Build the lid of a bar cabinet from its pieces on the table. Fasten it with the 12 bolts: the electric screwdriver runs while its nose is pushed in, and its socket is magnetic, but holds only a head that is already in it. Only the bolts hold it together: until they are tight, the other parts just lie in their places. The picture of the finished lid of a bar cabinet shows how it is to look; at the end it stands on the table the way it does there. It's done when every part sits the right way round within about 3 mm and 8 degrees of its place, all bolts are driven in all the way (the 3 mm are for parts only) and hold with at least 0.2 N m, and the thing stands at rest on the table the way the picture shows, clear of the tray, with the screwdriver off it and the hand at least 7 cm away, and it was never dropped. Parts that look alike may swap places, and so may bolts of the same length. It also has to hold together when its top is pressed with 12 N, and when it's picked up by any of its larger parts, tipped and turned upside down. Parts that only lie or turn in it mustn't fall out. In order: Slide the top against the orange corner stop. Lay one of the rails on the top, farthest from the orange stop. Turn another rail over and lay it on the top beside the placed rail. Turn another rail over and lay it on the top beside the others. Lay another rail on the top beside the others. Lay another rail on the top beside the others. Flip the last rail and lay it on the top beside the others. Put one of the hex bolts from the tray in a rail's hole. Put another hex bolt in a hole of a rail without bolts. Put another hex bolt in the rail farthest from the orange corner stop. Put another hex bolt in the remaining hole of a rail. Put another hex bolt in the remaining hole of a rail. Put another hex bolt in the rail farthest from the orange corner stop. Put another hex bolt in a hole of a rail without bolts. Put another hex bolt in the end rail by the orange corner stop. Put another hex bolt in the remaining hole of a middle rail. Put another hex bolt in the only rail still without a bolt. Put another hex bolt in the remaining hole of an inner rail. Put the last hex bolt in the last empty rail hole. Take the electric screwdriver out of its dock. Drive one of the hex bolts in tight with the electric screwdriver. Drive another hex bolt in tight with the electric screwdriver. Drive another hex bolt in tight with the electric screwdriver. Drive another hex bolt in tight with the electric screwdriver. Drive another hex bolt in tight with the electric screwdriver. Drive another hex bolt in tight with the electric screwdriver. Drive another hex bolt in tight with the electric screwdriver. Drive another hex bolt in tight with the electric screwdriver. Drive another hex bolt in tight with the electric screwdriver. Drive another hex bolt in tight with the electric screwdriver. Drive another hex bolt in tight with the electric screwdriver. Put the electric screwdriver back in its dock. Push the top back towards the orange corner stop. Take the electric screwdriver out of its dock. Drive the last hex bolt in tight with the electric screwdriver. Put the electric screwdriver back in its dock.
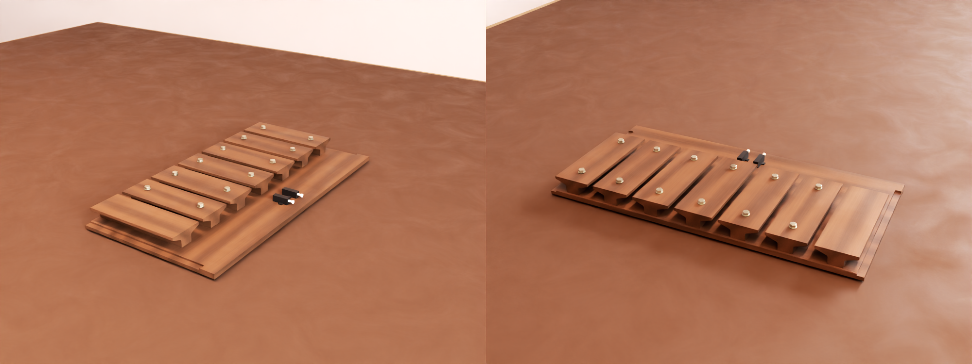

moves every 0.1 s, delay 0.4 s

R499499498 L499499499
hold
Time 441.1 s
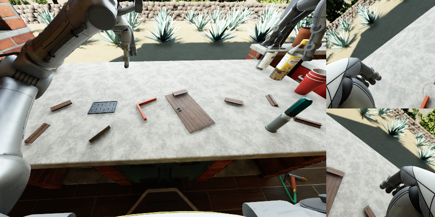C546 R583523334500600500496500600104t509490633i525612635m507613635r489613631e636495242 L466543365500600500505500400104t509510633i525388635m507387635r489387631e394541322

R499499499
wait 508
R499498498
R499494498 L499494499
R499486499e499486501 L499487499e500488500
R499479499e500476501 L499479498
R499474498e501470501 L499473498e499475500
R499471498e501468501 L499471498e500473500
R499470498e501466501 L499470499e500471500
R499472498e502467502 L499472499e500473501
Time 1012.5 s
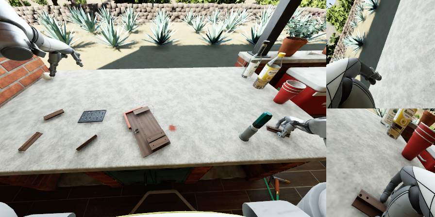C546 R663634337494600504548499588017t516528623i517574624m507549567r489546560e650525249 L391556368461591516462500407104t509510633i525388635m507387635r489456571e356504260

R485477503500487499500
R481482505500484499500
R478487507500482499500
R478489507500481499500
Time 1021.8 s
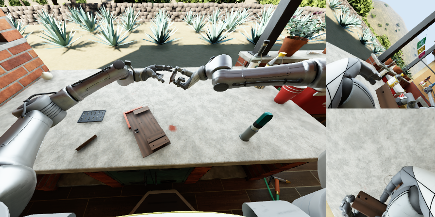C546 R512573385411495545495600501017t516528623i518574624m507549567r489546560e625530307 L503572387593505464464500407104t509510633i525388635m507387635r489456571e389572315

Rt504515495
hold
hold
hold
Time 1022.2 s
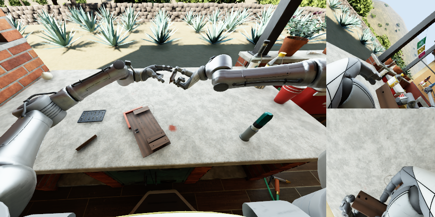C546 R512573385411495545495600501017t516528623i517574624m507549567r489546560e625530307 L503572387593505464464500407104t509510633i525388635m507387635r489456571e389572315

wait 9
L504500498500498500500
L508501497501496500500
L511500496
L513500495501498499500
L511499495501498500500
L508499496
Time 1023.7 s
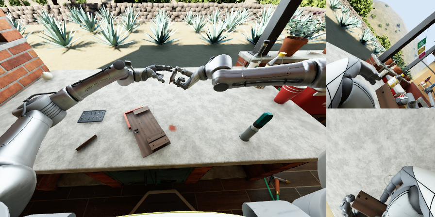C546 R512574385411495545495600501017t516528623i517574624m507549567r489546560e625530307 L504572387593505465465499407104t509510633i525388635m507387635r489456571e389572315

L505499497
L503500497
hold
L501498498
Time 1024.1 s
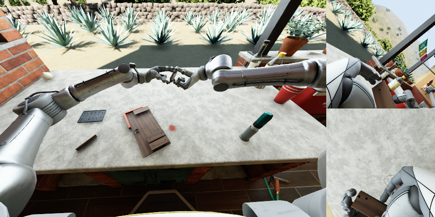C546 R512574385411495545495600501017t516528623i517574624m507549567r489546560e625530307 L509573386595505468468501405104t509510633i525388635m507387635r489456571e390570316

Lt500498500i500501500m500502500
Lt501494500i500504500m500505500
Lt500499500i500505500m500505500
Lt500493502i500501501m500502501
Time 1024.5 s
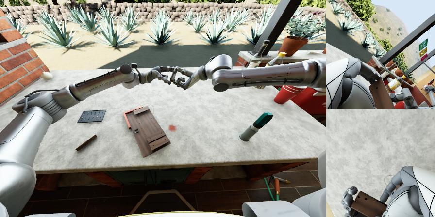C546 R512574385411495545495600501017t516528623i517574624m507549567r489546560e625530307 L510573385595505468468501405104t509510633i525388635m507387635r489456571e391569317

Lt500487504i500502502m500502501r500500497
Lt500484504i500505502m500503501
Lt500484503i500507502m500505500r500500497
Lt500485503r500500497
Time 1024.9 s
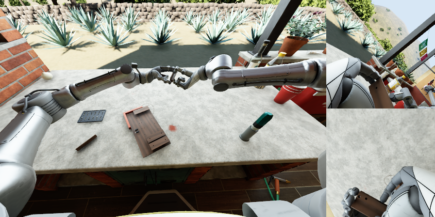C546 R512573385411495545495600501017t516528623i517574624m507549567r489546560e625530308 L511573385595505468468501405102t509509633i525391635m507391635r489456571e391569317

Lt500485502i499508502r500500497
Lt500485503r500499497
Lt500486502i499505501
Lt499495501i500495498m500498498r500501503
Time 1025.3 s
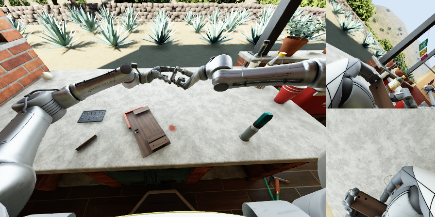C546 R512574385411495545495600501017t516528622i517574624m507549567r489546560e625530307 L510573385595505468468501405100t509507634i526390636m507392636r489456568e390569317

Lt498510496i500479489m500487494r499496528
Lt497524488i500472481m500469483r498463554
Lt497526486i499478483m499472482r496412541
Rt503514496 Lt498520487m499485487r499413514
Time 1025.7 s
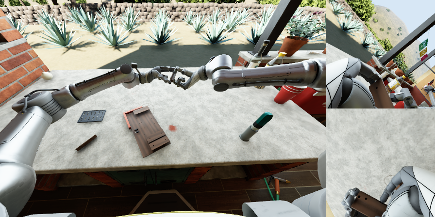C546 R512574385411495545495600501017t516528622i517574624m507549567r489546560e625530307 L510573385595505468468501405100t509508634i525391636m507392636r489455564e391569317

Li500493493m500494493r502447491
Lm500496496r503484492
Lt500503497r502491494
L499499499t500497502i500502502m500502501r501498500
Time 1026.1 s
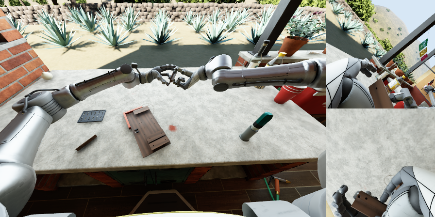C546 R512573385411495545495600501017t516528622i517574624m507549567r489546560e625530308 L511572385595505468468501405104t507523627i525367622m507369624r487436612e391569317

L496499500t501489509i500507506m500506506r500504505
L493499501t502485510i500510509m500509509r500510509
L489498502t501492505i500510509m500510509r500511509
L486498503t501493502i500510508m500511508r500511508
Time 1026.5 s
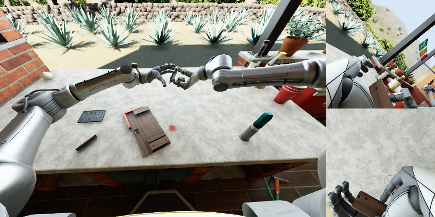C546 R512574385411495545495600501017t516528623i517574624m507549567r489546560e625530307 L511572385595505468468501405104t506538617i525358612m507358613r489361611e391569317

L486498503t501493502i500511508m500511508r500510508
L490498502i500511508m500511508r500510507
L495499500i500511507m500510507r500511507
Lt500498500i500506504m500505503r500506503
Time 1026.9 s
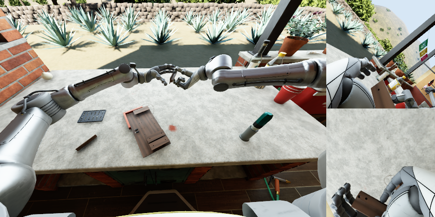C546 R512574385411495545495600501017t516528623i517574624m507549567r489546560e625530307 L508572386595505468468501405104t507525626i525368621m506367622r489368619e389570316

Lt500497502i500506503m500505503r500505502
Lt501493504i500504502m500504502
Lt500497501i500505502m500503501
hold
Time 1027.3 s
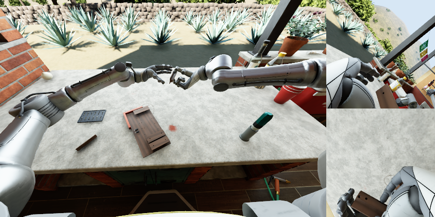C546 R512573385411495545495600501017t516528623i517574624m507549567r489546560e625530307 L504572387595505468468501405104t508517629i525381632m506381632r489382629e388571314

Lt499500500r499509502
Lt500499501i501499500r498534497
Lt500496502r499563471
Lm500501501r501556444
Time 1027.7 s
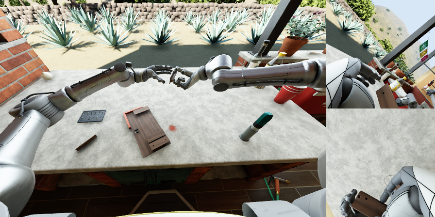C546 R512573385411495545495600501017t516528623i517574624m507549567r489546560e625530307 L504572387595505468468501405104t508513632i525387635m506386635r489387631e388571314

Lt500498501r500528452
hold
Lr501501493
Lr501499495
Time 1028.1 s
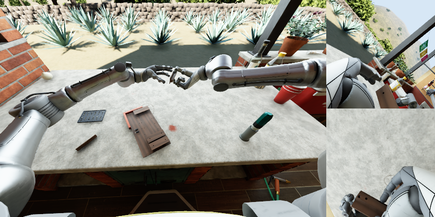C546 R512573385411495545495600501017t516528623i517574624m507549567r489546560e625530307 L504572387595505468468501405104t509512632i525389635m506387635r488429624e388571314

hold
Lr500499498
hold
hold
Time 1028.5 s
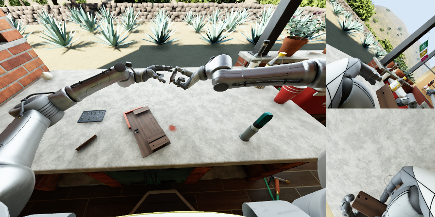C546 R512573385411495545495600501017t516528623i517574624m507549567r489546560e625530307 L504572387595505468468501405104t509510633i526389635m506388636r489457575e388571314

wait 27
L501499499
L504499497500499500500
L508499495499499500500
L512500494499499500500
L513500494
L509500496
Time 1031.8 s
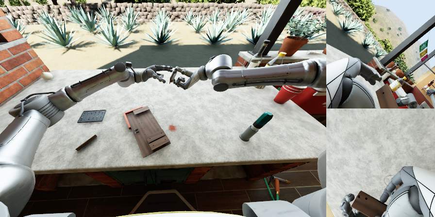C546 R512573385411495545495600501017t516528623i517574624m507549567r489546560e625530307 L504572387595505468468501405104t509510633i526389635m506388636r489456571e388571314

L504499497
L502499498
L502498498
hold
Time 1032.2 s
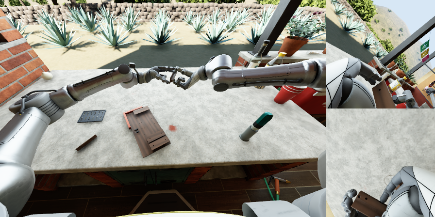C546 R512573385411495545495600501017t516528623i517574624m507549567r489546560e625530308 L509572386595505470470500405104t509510633i526389635m506388636r489456571e389569316

L501499498
Lt500497501
Lm500504500
Lt500499501
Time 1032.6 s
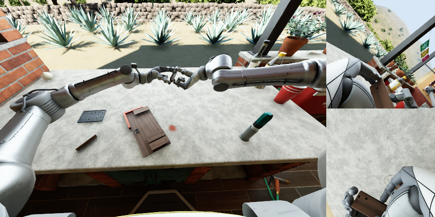C546 R512573385411495545495600501017t516528623i517574624m507549567r489546560e625530307 L510573385595505470470500405104t509510633i526389635m506388636r489456571e390568316

Lt500501500m501504500
Lt500495501i500501500m501500500
Lt500488503i500504501m500502500r500500497
Lt500483504i500506502m500505501
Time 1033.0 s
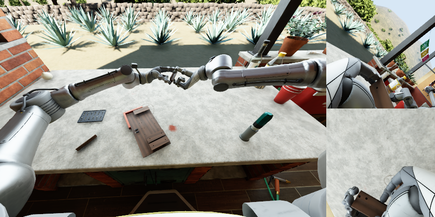C546 R512574385411495545495600501017t516528623i517574624m507549567r489546560e625530307 L511573385595505470470500405104t509510633i526389635m506390636r489456571e390568316

Lt500484503r500500497
Rt502510497i502490496 Lt500485503m500506500r500500497
Rt500502499i500497499 Lt500486503r500500497
Rt500499500i500501500 Lt499487502r500500497
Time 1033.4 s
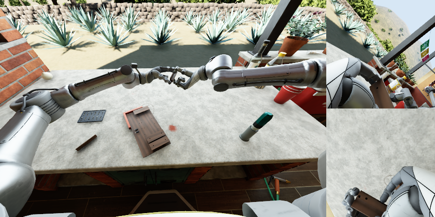C546 R512573385411495545495600501017t516528623i517574624m507549567r489546560e625530307 L510573385595505470470500405102t509509633i526390636m507391635r489456570e390568316

Lt500486503i499506502r500499497
Rt500499500i500502500 Lt500486503r500499497
Rt499497500i499503500m500499503r500499503 Lt499487503r500499497
Rt499495500i499505500m500499505r500498505 Lt500486503
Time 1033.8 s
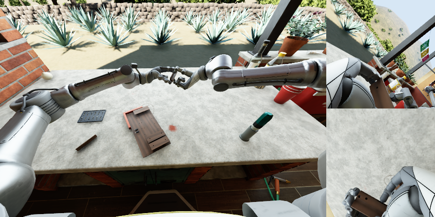C546 R512573385411495545495600501017t516528622i517573624m507549567r489546560e625530307 L510573385595505470470500405101t509508634i526390636m507392635r489456566e390568316

Rt499492500i499507500m500498508r500498507 Lt499486503r500499498
Rm500499508r500499506 Lt499486503
Rm500500506r500499505 Lt499486503r500499499
Lt499485503
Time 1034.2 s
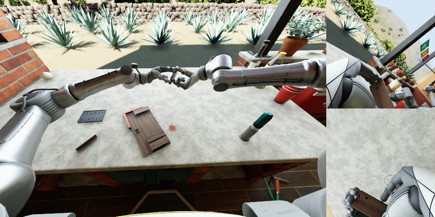C546 R512573385411495545495600501019t516527622i517576624m507548568r489546561e625530308 L511573385595505470470500405101t509508634i526390636m507392635r489455562e390568316

Rm500500502r500500502 Lt499485503
Lt499486503
Lt499486503
Lt499486503
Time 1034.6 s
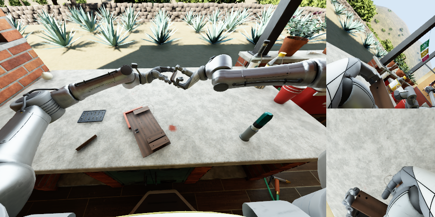C546 R512573385411495545495600501030t514519622i516583624m507547578r489543570e625530308 L511573385595505470470500405101t509508634i526390636m507392635r489454560e390568316

Lt499486503
Lt499486503
Lt499486503i500505501
Lt499486503
Lt499485503m500505501
Lt499485503i499504501
Lt499485503
Lt499485503
